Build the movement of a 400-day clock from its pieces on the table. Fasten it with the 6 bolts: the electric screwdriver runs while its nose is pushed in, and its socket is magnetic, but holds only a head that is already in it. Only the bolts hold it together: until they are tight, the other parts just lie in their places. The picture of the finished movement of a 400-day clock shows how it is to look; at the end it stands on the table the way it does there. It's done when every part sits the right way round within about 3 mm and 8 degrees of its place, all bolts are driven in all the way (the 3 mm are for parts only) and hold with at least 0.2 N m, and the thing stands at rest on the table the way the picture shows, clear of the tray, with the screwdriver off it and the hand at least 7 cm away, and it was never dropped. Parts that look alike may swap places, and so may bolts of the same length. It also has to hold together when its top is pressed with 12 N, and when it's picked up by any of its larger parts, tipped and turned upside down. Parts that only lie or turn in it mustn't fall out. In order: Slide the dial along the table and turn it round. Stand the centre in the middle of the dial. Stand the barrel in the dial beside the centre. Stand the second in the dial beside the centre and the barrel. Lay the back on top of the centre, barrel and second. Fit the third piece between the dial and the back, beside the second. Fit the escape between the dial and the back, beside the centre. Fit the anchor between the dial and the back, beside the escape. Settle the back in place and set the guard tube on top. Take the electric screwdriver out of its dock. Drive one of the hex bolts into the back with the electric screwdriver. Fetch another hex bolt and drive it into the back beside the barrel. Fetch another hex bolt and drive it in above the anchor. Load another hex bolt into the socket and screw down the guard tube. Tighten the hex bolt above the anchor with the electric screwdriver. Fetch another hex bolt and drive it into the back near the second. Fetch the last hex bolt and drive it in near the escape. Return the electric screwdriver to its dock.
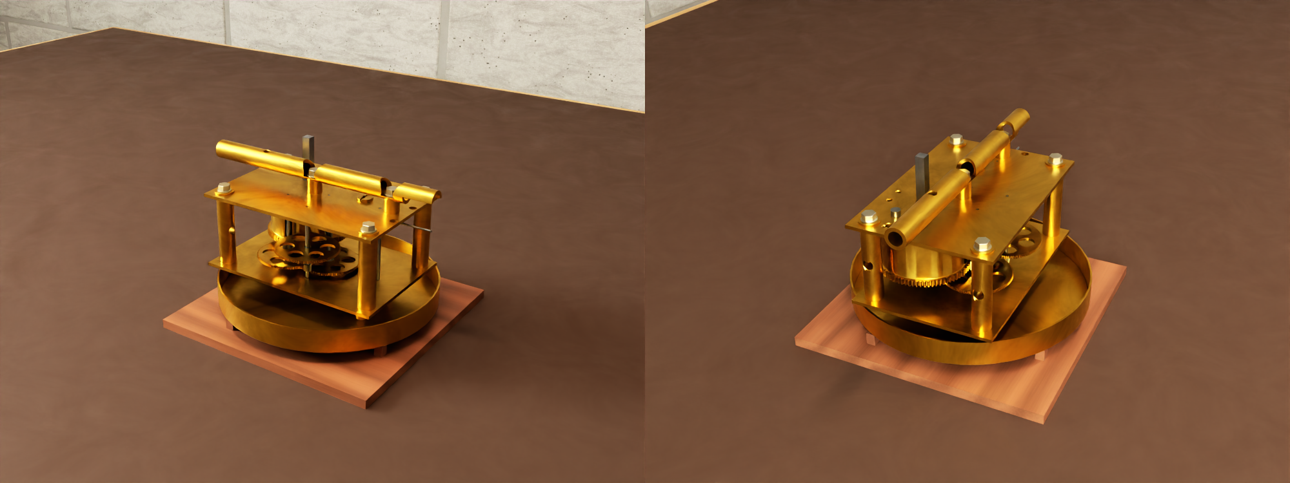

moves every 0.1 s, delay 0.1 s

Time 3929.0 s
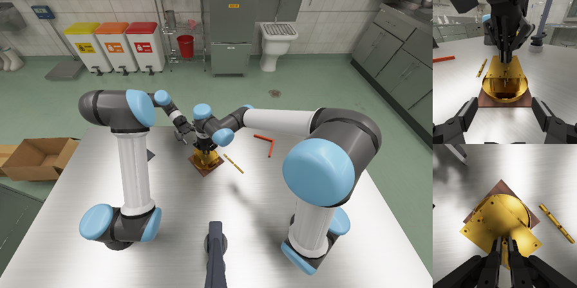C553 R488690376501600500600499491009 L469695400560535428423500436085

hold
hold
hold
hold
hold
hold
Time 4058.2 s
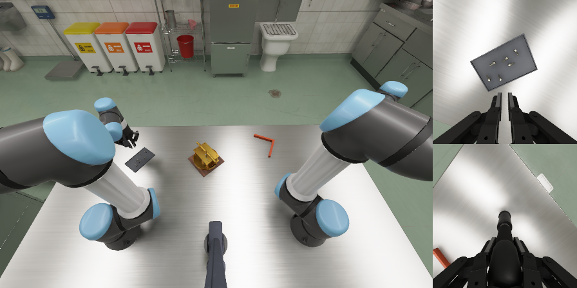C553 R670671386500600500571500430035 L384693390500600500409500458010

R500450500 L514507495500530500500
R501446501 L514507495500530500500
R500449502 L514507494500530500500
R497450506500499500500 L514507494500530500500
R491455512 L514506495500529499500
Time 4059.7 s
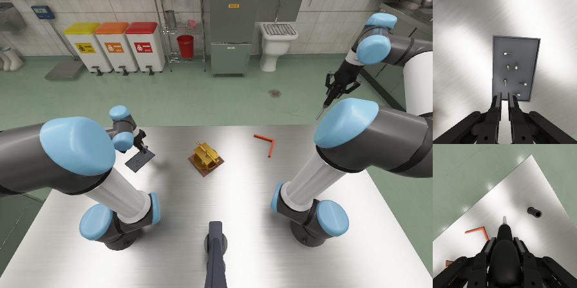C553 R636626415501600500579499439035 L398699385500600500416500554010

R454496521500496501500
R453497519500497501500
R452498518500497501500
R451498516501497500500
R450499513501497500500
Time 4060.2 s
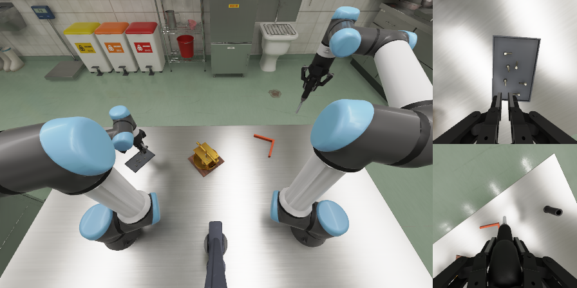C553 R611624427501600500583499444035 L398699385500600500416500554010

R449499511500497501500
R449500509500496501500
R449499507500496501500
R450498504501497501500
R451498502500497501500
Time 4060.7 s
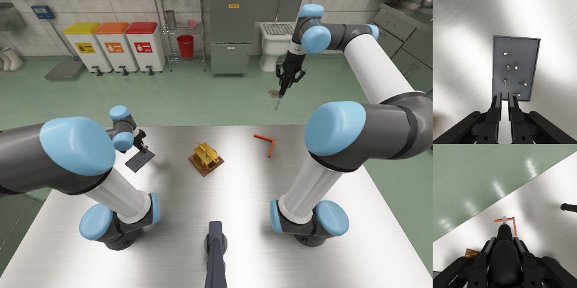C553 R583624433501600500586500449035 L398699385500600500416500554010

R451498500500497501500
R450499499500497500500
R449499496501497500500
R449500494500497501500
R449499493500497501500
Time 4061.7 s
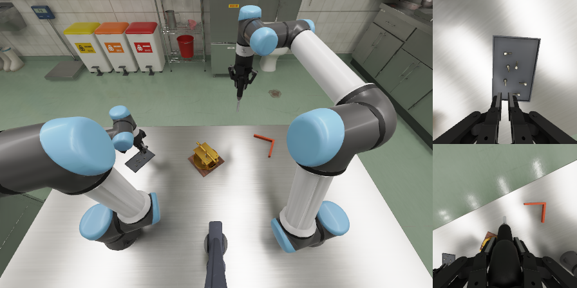C553 R529624428500600501591500459035 L398699385500600500416500554010

R453500483500497501500
R453498481500497500500
R453499478500497500500
R455500476500498501500
R456501474500498501500
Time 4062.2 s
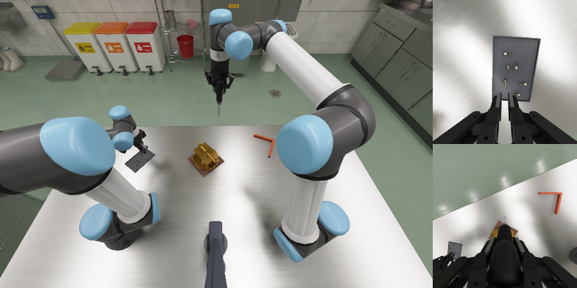C553 R505624419501600501593500464035 L398699385500600500416500554010

R457501473500497500500
R459500472500497500500
R463501473500498501500
R469502477500498501500
R475501482
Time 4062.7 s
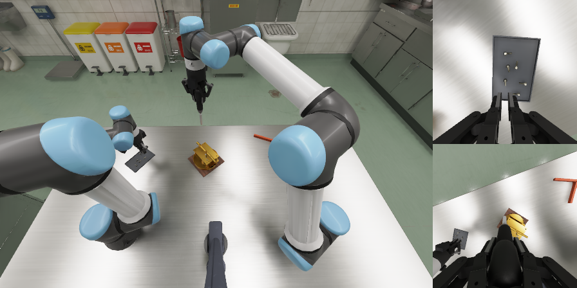C553 R480625403500600501595500468035 L398699385500600500416500554010

R482501487500499500500
R489500491
R495500496
hold
hold
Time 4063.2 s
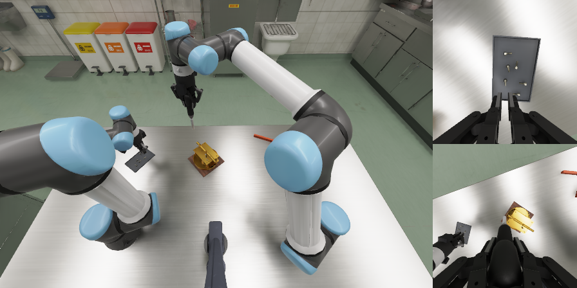C553 R471626397500600501595500470035 L398699385500600500416500554010

hold
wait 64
L500503500500499500500
L499511500500494501500
L499517499500491501500
L499519499500493500500
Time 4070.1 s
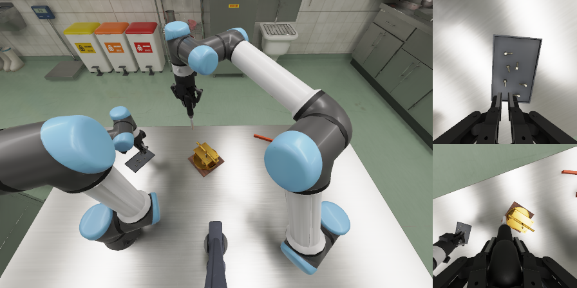C553 R471626397500600501595501470035 L398701385500600500414500551010

L500517500
L500513501
L500510500
L499508500
L500505500
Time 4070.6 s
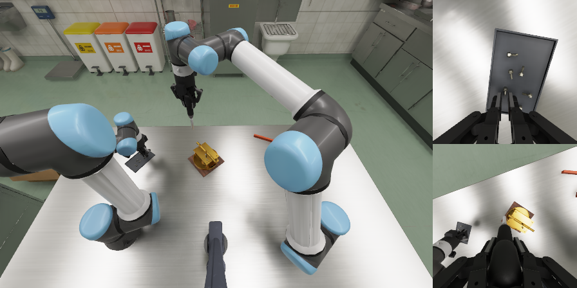C553 R471626397500600501595501470035 L398710384500600499411500545010

L500502500500499501500
hold
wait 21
L500501500
L500502500
hold
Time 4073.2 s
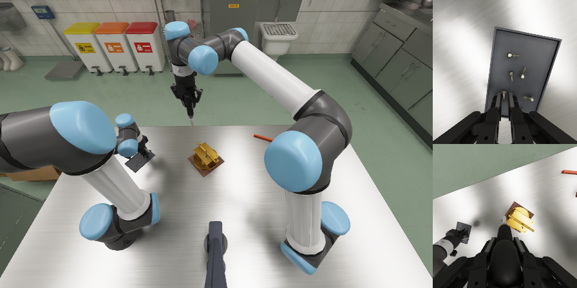C553 R471626397500600501595501470035 L397711385499600499410499545010

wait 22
L500501501501500499500
hold
hold
L500501500
hold
hold
hold
hold
hold
hold
hold
hold
hold
hold
hold
hold
hold
hold
hold
hold
hold
hold
hold
hold
hold
L500501500500500500495
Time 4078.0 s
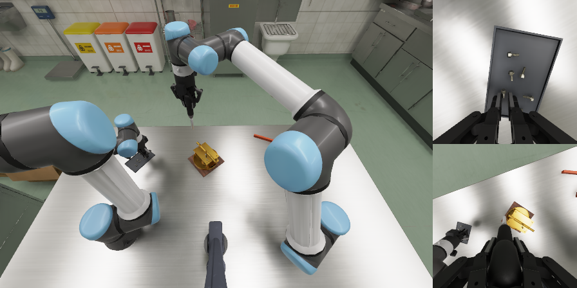C553 R471626397500600501595501470035 L397711385500600500411500545010

L500501500500500500495
L500501500500500500494
hold
hold
hold
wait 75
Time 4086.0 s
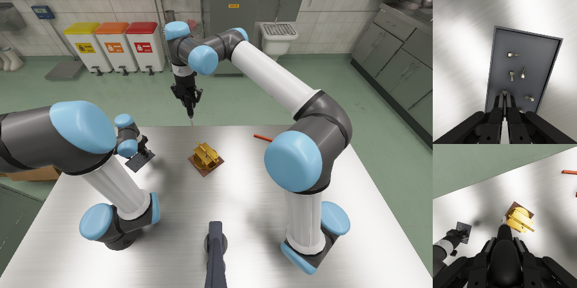C553 R471626397500600501595501470035 L397711385500600500411500545003

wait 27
R499502502 L500495500
R496507505 L500485500
R494511508 L507482505496498496500
R493511508 L521488514488493490500
R494510507 L533495518482488486500
R495508506500499501500 L537498517479487485500
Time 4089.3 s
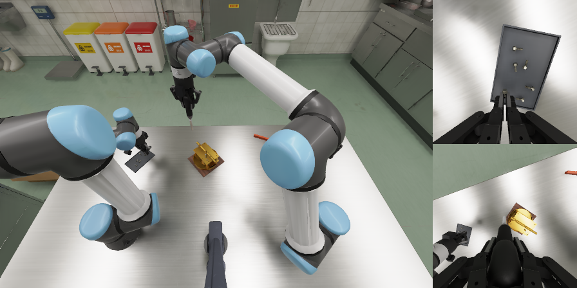C553 R469631400500600501595500470035 L402705387507600493409509540003

R496505504 L538497515477486486500
L538496513476486488500
L537493512475486490500
L537491512475486492500
R500500500 L537489512474486493500
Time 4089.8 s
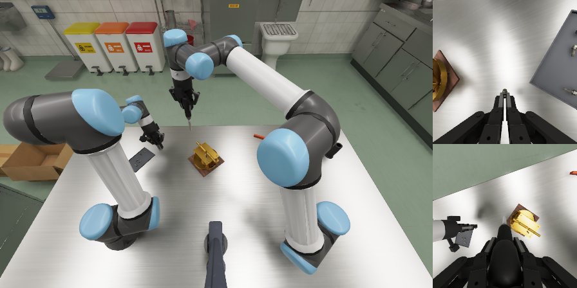C553 R467633402499600501596501471035 L421703395532585459408538506003

L536488511474486495500
L537487512472486497500
L536486513472487498500
L536485513472488499500
L535484513472489501500
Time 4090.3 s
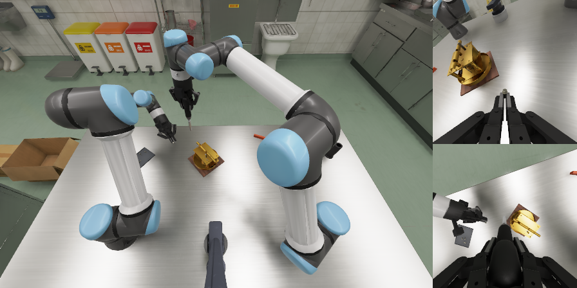C553 R467633402499600501596501471035 L441696402550557435414536465003

L536485512472489502500
L535486513471490503500
L532489509475492504500
L527494500483494503500
L522498493490496501500
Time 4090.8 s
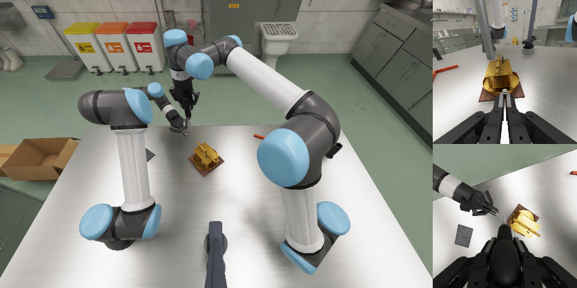C553 R467633402499600501596501471035 L459689408560527425421506439003

L515502490
L508502491
L503501496
hold
L500500500
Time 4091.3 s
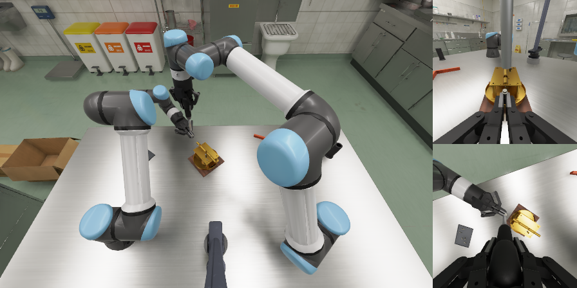C553 R467633402499600501596501471035 L466689404563520425423500436003

hold
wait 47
R500501500
R501508500500500499500
R501514499
R500516499
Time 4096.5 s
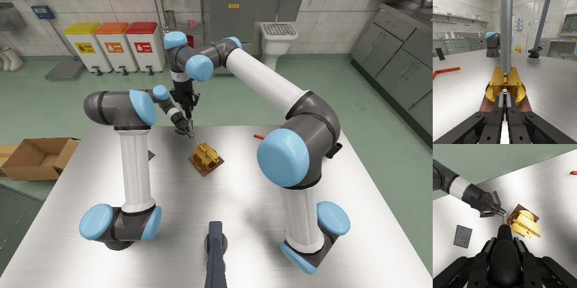C553 R468636402500600501596500471035 L466689404563521425423500436003

R500512499500500500500
R501510500
R501507500
R501505500
R500503500
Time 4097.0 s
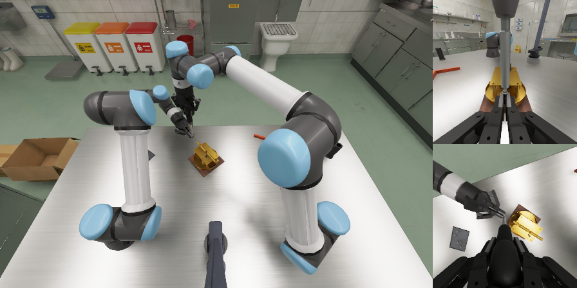C553 R468642401500600501596500471035 L466689404563521425423500436003

hold
hold
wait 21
R500499499500500499500
hold
R499499499501500499500
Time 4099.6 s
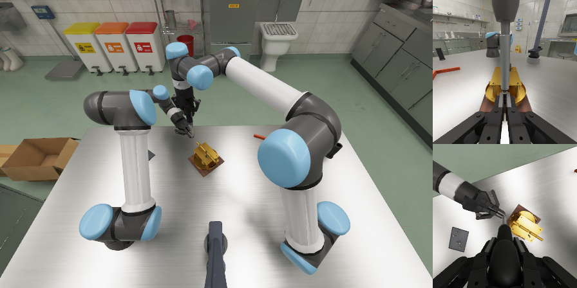C553 R468643401501600501596499471035 L466689404563521425423500436003

hold
hold
hold
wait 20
R500499501499500500500
R500499502498500500500
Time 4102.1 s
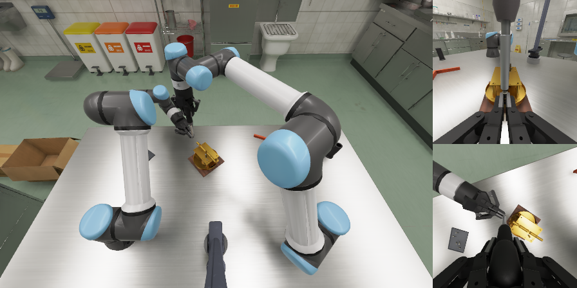C553 R468643401502600501596499471035 L466689404563521425423500436003

R500500502
hold
hold
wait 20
R499499499501500500500
R499499497502500500500
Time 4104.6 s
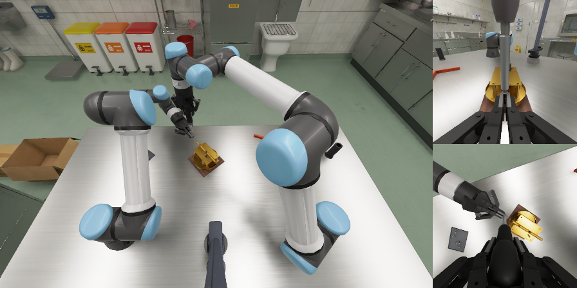C553 R468643402502600500596498471035 L466689404563521425423500436003

hold
hold
hold
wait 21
R500500500
R500501500
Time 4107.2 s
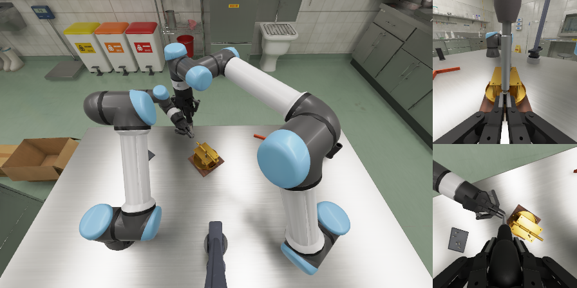C553 R467643401502600502596499471035 L466689404563521425423500436003

R500502500
R500502500
hold
R500502500
hold
hold
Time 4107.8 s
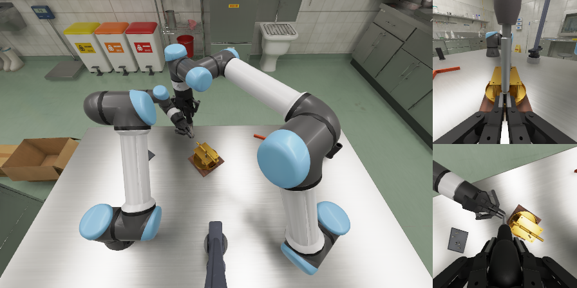C553 R467644401502600502596499471035 L466689404563521425423500436003

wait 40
R500500500
R501499500
R500498500 L500499500
R500496499
hold
hold
hold
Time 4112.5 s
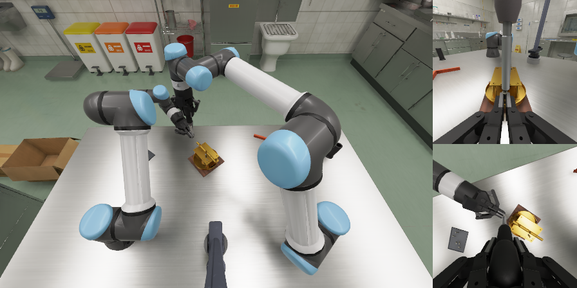C553 R467643401502600502596499471035 L466689404563521425423500436003

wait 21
R502499501500500501500
R503499502
R502500501500500501500
R501501500
R500501500
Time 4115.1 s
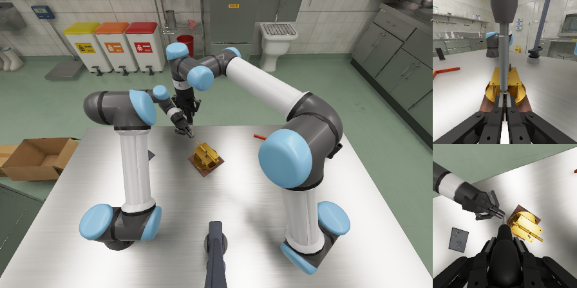C553 R468643401501600502596500471035 L466689404563521425423500436003

R499501500
R499501500
hold
R500501500
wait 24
R500501500500504501500
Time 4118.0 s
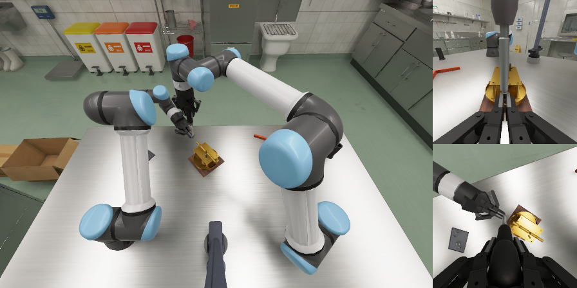C553 R468644401500600502596500471035 L466689404563521425423500436003

R499501500500511501500
R499501500500516500500
R499501500500518500500
R499501500500518500500
R499501500500517500500
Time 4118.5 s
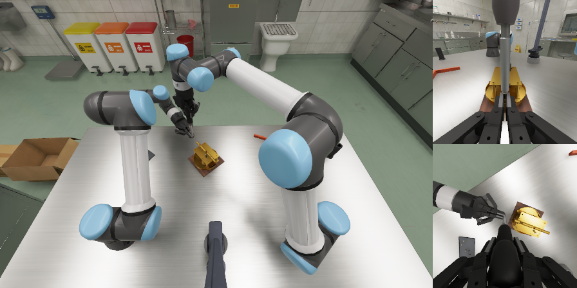C553 R468644401500600502586501448035 L466689404562521425423500436003

R500501499500512500500
R500501499500502500500
R500501500500499500500
R500501500500507500500
R500501500500515500500
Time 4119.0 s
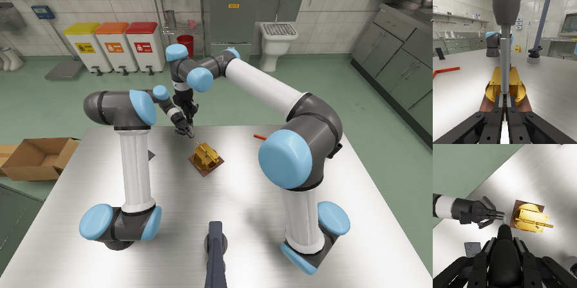C553 R468644401501600502579501438035 L466689404563521425423500436003

R500501500500518500500
R500501500500514500500
R500501500500505500500
R500501500500499500500
R500499500
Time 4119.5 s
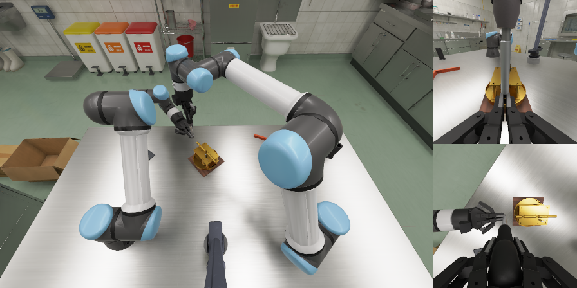C553 R468644401501600502563501423035 L466689404563521425423500436003

hold
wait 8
L500500500500500500514
L500500500500500500506
hold
hold
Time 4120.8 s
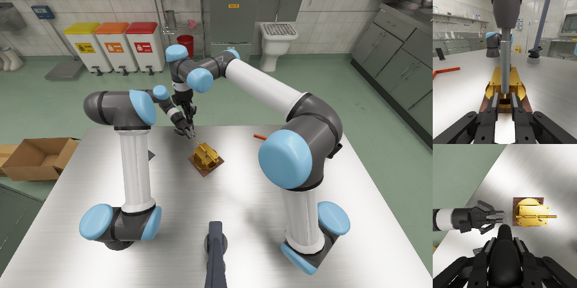C553 R468644401501600502564501423035 L466689404563521425423500436019

hold
hold
hold
hold
hold
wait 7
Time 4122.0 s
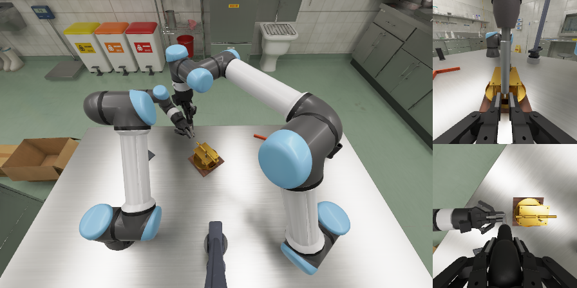C553 R468644401501600502564501423035 L466689404563521425423500436012

hold
hold
hold
hold
hold
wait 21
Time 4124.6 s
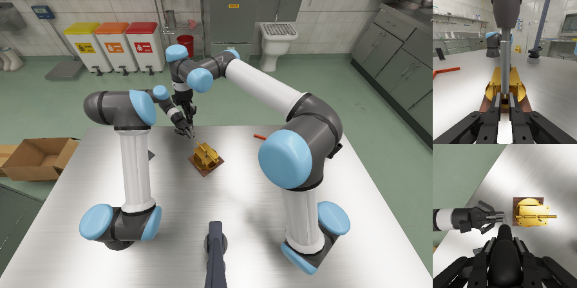C553 R468644401501600502564501423035 L466689404563521425423500436012

hold
hold
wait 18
R500498500
R501491500
R503483499
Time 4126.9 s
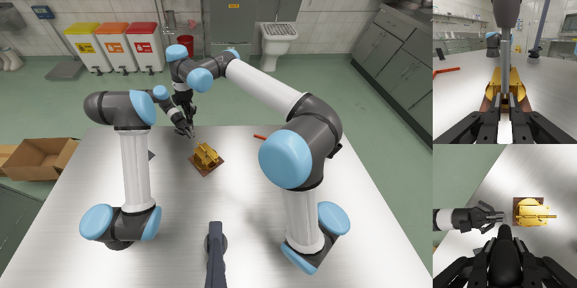C553 R468644401501600502564501423035 L466689404563521425423500436012

R514485494499500500500
R526493488
R532498484
R533499483499500500500 L500500500
R525505488
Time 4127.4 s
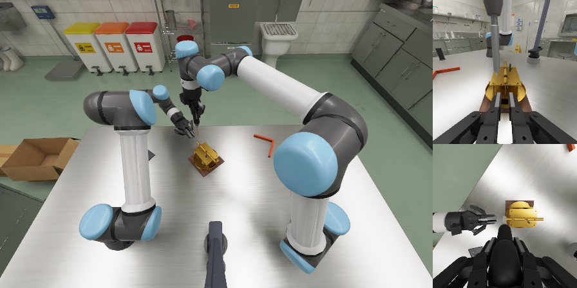C553 R479640395500600501564501423035 L466689404563521425423500436012

R515512493
R507515497
R503513499 L500500500
R500508500
hold
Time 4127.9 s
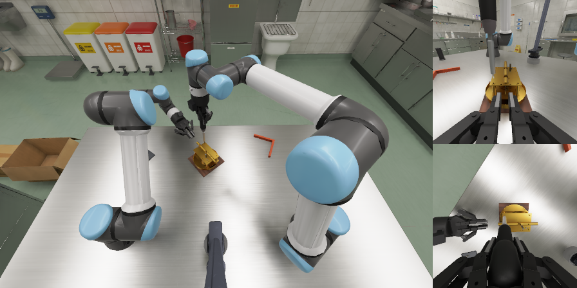C553 R485645393500600500564500423035 L466689404563521425423500436012

hold
hold
hold
hold
hold
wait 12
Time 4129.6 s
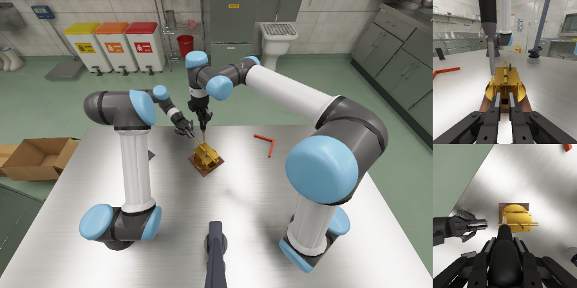C553 R485646393500600500564500423035 L466689404563521425423500436012

hold
hold
hold
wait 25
R499503501
R498508502499500499500
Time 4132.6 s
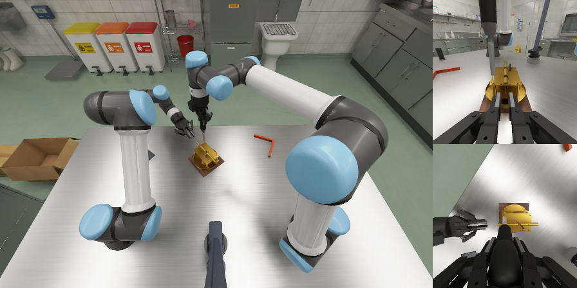C553 R485646393500600500564500423035 L466689404563521425423500436012

R498508502
hold
hold
hold
hold
hold
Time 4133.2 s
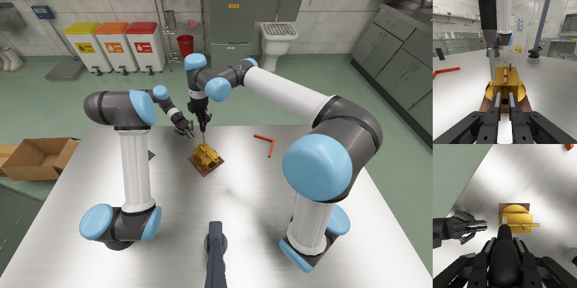C553 R484649393501600499564499423035 L466689404563521425423500436012

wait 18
R502499499501500501500
R503499498502500502500
R503499498
hold
R500499500
hold
